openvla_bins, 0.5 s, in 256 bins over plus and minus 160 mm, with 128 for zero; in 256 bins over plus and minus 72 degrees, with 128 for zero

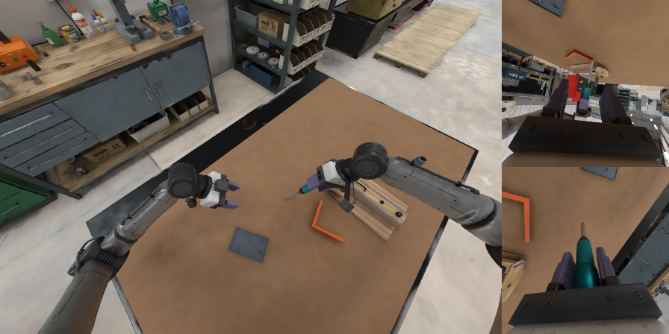R 217 59 557, -46 43 78, -89 -22 -40, 36. L -55 96 549, 73 35 59, -1 -85 52, 52. Base. Head 0 60. Camera 763, 0 -50 -87

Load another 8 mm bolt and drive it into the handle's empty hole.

49 144 129 127 114 136 0 129 128 129 128 128 128 141 128 128 128 128 128
